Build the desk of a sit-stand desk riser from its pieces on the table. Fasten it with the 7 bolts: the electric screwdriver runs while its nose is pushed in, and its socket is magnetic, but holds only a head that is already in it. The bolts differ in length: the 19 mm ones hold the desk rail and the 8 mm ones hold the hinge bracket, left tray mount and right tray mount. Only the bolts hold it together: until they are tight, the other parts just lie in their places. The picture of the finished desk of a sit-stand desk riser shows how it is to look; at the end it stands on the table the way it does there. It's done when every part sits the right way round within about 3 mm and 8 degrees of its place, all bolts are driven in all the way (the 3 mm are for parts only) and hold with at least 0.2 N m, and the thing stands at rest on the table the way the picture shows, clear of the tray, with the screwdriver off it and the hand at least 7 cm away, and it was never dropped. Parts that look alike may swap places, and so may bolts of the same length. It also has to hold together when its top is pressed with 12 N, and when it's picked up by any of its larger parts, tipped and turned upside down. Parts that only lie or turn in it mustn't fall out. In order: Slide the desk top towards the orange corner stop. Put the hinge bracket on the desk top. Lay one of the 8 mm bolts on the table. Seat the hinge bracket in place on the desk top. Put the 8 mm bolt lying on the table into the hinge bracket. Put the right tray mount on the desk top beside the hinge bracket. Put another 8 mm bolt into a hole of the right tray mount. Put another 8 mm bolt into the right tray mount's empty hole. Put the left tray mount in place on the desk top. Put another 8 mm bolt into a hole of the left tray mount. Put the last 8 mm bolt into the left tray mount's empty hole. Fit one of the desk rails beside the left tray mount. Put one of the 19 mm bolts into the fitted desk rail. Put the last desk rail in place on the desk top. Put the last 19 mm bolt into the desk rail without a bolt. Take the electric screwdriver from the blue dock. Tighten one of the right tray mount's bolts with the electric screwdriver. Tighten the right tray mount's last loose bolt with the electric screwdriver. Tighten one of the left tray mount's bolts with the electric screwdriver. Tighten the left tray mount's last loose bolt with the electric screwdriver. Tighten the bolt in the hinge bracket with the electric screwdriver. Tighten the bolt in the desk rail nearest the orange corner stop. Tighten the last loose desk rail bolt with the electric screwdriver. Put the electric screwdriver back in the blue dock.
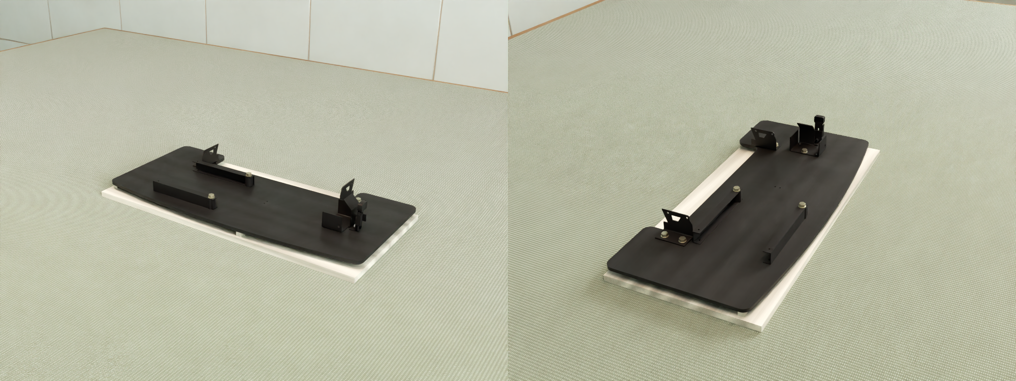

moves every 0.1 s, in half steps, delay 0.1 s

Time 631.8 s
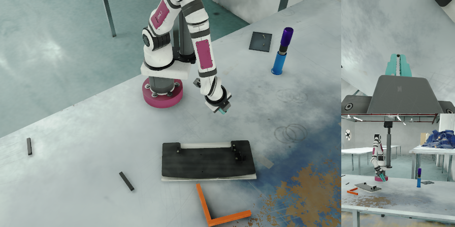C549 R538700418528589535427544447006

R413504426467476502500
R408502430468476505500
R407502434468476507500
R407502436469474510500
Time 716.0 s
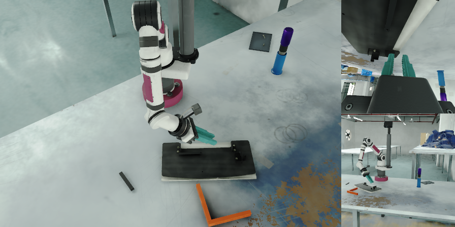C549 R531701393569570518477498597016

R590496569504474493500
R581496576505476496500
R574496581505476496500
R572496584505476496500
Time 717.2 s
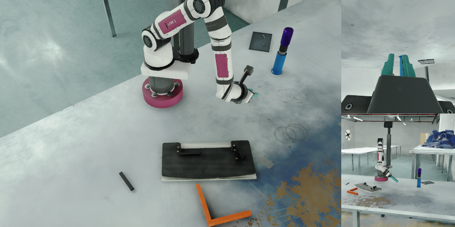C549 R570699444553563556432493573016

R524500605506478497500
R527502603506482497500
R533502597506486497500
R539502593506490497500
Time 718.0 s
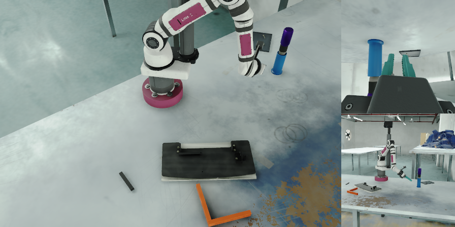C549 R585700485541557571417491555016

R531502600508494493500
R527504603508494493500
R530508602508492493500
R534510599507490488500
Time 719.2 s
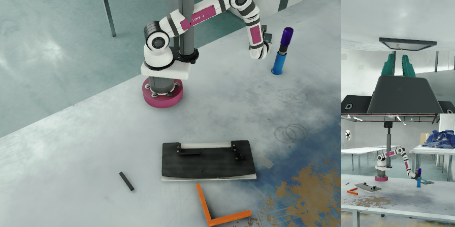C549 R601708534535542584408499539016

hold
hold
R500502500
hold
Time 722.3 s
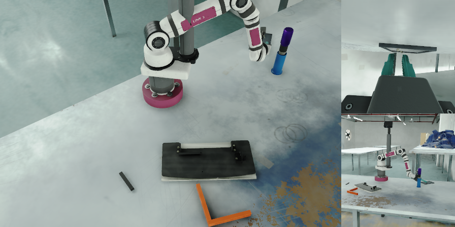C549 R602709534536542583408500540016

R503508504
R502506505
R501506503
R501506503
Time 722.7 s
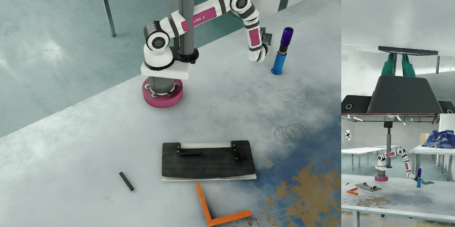C549 R602711535537542583408501540016

R502504501
R502502501
R500502500
R500504500
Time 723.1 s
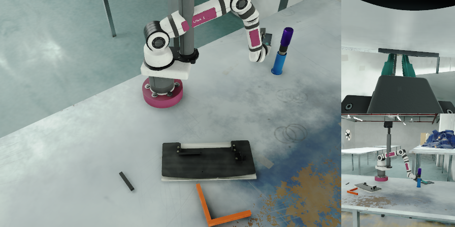C549 R602711535537542583408501540016

R501504503
hold
R501502503
R502502501
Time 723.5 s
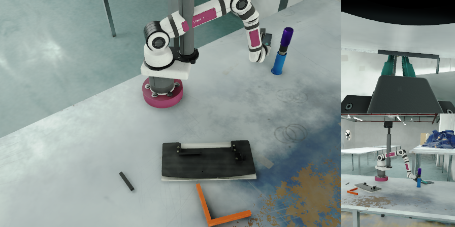C549 R603712535537542583408501540016

R503504504
hold
R500500500
hold
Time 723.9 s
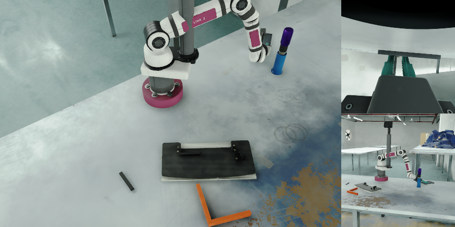C549 R603712536537542583408500540016

hold
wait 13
R498500499500500500484
R498502499
hold
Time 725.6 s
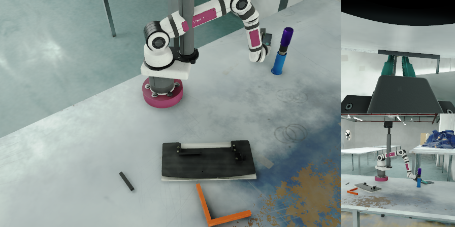C549 R603712535537542583408501540006

hold
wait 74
R500496500
R500486500
R498470495499500502500
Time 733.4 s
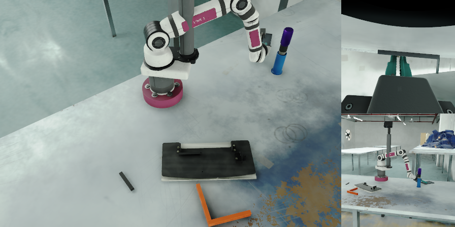C549 R603712535537542583408501540006

R496452486
R489442471500500504500
R478446453499500506500
R469454437499500511500
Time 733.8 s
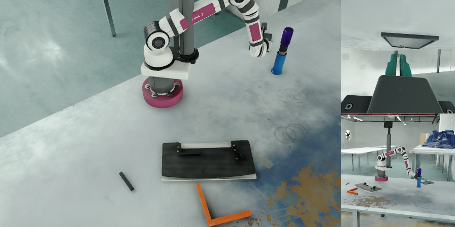C549 R601702531537543582409499541006

R462460426499502513500
R460466420498502515500
R466472414498504520500
R471482408499506522500
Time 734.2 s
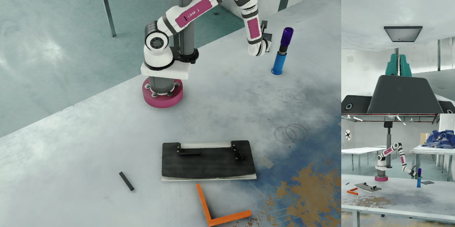C549 R594694518535547581410493543006

R475490406500506525500
R473496405499508527500
R472500404499510527500
R467502403496510528500
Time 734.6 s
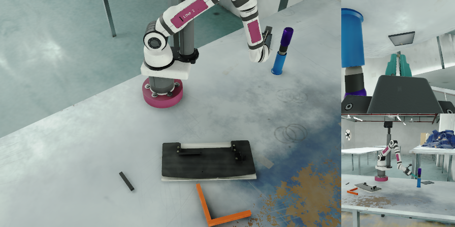C549 R588691498531552579415478547006

R461502402495510529500
R454502403495512529500
R448502404495514529500
R448502409494514531500
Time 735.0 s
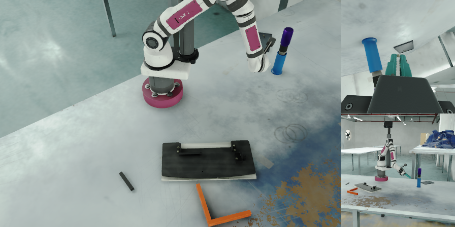C549 R580691478527559576425464555006

R451502413493514533500
R456504420492516535500
R462504421492518535500
R464506422491520536500
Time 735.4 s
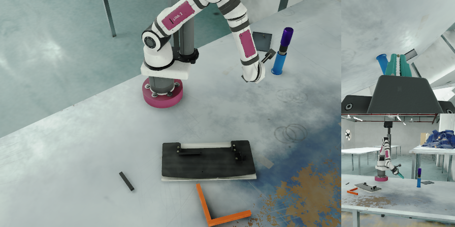C549 R569691459521568570444450565006

R463506424491522536500
R462506421489524535500
R458508419488524537500
R456508420487524536500
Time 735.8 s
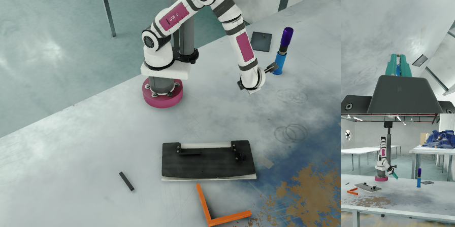C549 R561692443514576563469443576006

R454508419487526536500
R453508416485528535500
R450508414482530536500
R445508414480530535500
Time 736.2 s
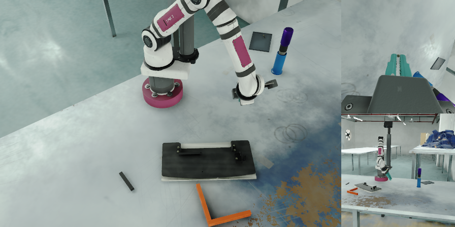C549 R553693428507583556494444583006

R443504413480532535500
R437504412480534535500
R433504412479534534500
R428504411477534533500
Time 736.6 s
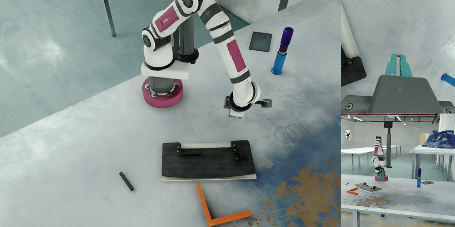C549 R542694411498589545526457586006

R428504411474536534500
R427504413473536531500
R426506419474534529500
R434508430476530526500
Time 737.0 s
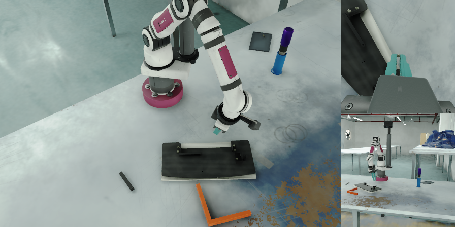C549 R526694391487594531558482579006

R450514446481524521500
R466520463487516515500
R481526480493508508500
R491528492
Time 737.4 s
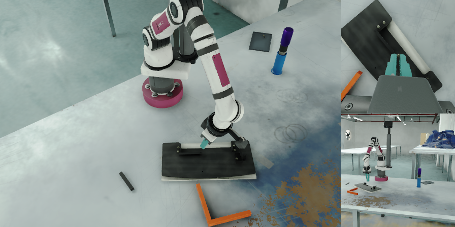C549 R517697382479595524570498571006

R497522498
R500514500
hold
R500502500498500499500
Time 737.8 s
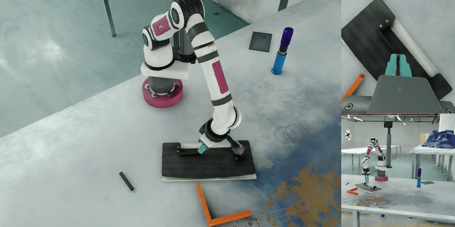C549 R516702381478595523571499570006

hold
hold
hold
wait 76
R500502500501500503500
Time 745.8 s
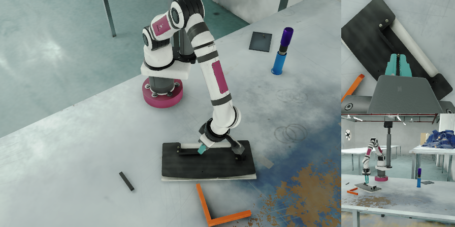C549 R516702381479595522571500570006

R503506499502500505500
R503506499502500505500
hold
hold
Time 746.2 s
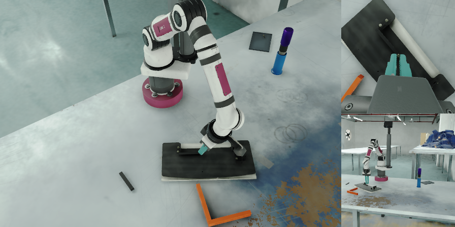C549 R516703381476594523571501570006

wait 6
R500504500
R500508500
R500510500
hold
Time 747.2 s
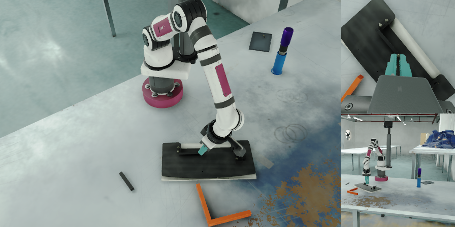C549 R516704381476594523571501570006

hold
hold
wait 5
R500504500501502498500
R500510500500502496500
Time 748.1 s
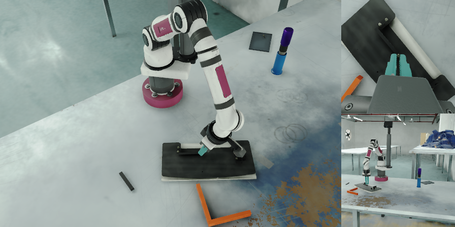C549 R516704381476594523571501570006

R500512500500502496500
hold
hold
hold
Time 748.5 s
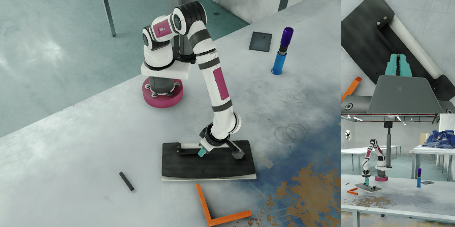C549 R516706381478595524572499569006

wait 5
R500502500
R500504500
hold
hold
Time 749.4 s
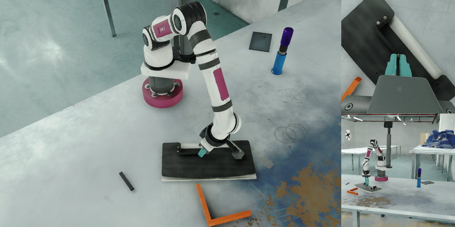C549 R516707381478595524572499569006

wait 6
R500500500500500500514
R500500500500500500504
hold
hold
hold
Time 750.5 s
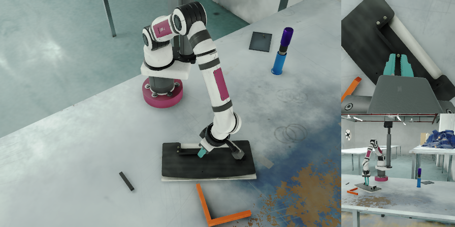C549 R516707381478595524572499569010

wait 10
R501496498
R504486497
R505482496
R502488497
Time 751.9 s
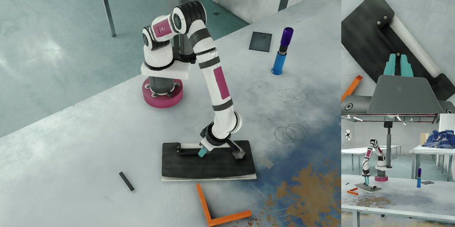C549 R517704380478595524572499569010

R501496498
hold
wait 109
R500494500
R501480498504500497500
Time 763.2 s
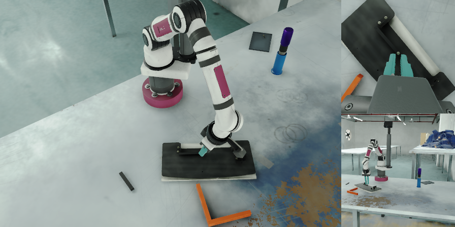C549 R517704380478595524572499569010

R497472501507500492500
R493474505512500486500
R484482512518500480507
R476494519523500472500
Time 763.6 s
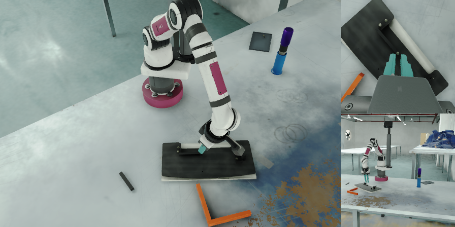C549 R516699381483594528572492569010

R474502522522502464500
R478504519518504460500
R480504516513504457500
R481504510507504456500
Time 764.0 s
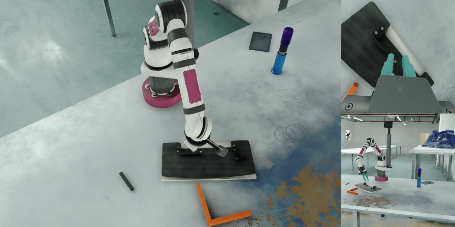C549 R511698385510590542566462565017

R482502504501506457500
R483502497497508457500
R483502490491510458506
R481502485487512458500
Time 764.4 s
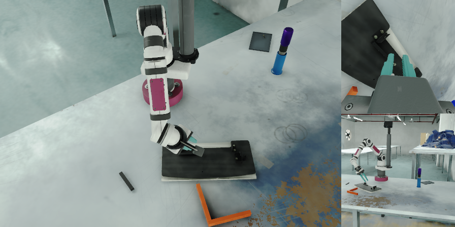C549 R507699385536583542556445562017

R478502478480514461500
R474502474477516464500
R468500471472518468500
R463500468467520472500
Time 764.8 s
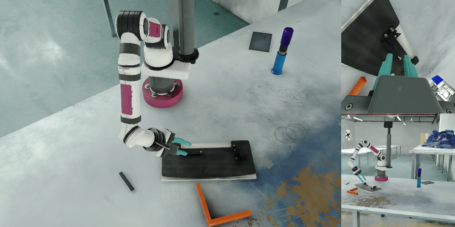C549 R503699381562574526545439565023

R454500463465520476506
R445502462462522481500
R438502463459524486500
R430504465459526491500
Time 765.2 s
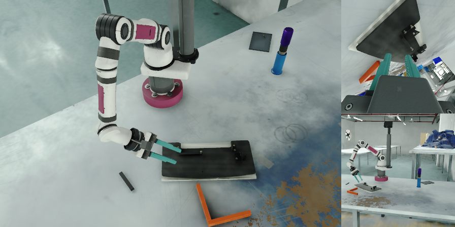C549 R493700373577564499545447572029

R423504466461528496500
R415504468461530501500
R406502472459532507507
R399504480463532513500
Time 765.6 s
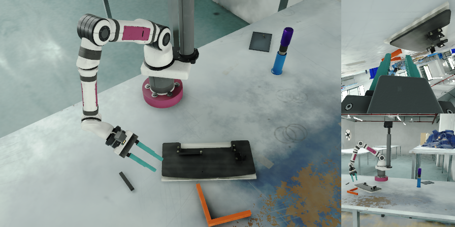C549 R475701366574555462560470574029

R400508485465532517500
R411518491471530518500
R428526494480524516500
R452526496487516511500
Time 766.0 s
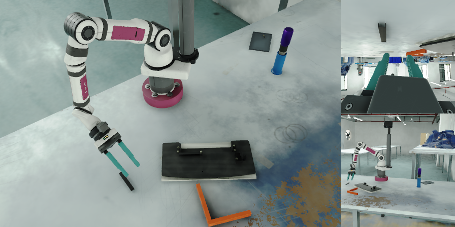C549 R457703363559550437576492565036

R473518499493510508500
hold
hold
hold
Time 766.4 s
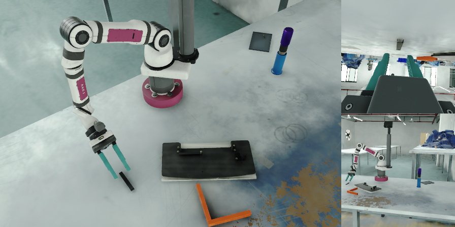C549 R450707363551549429581500559036

hold
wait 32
R501502498
R503506495500500500493
R505510491
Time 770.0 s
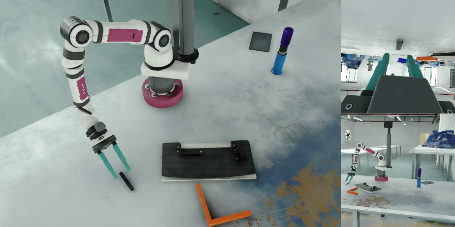C549 R450707363551549430581500559036

R509512489
R510516487500498500493
R510518487
R510516490
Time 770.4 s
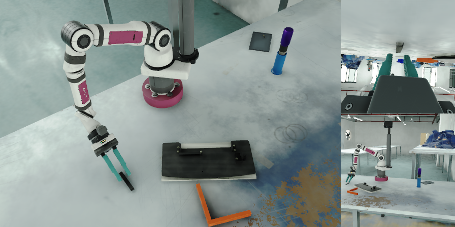C549 R452710360552549430580500559022

R508512493
R505508496
R502506497
hold
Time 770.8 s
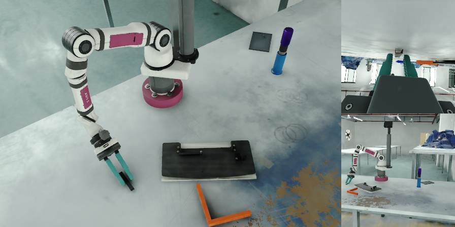C549 R453712359552549430580500559022

hold
R500500500499500502493
hold
R500500500500500500500
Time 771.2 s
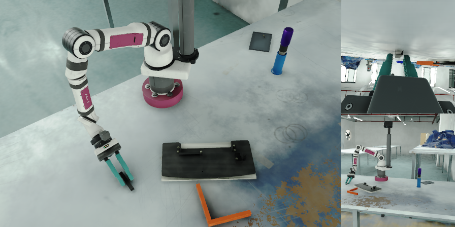C549 R453713359551550430581501559018

R500500500500500500493
R500500500500500500494
R500500500500500500496
hold
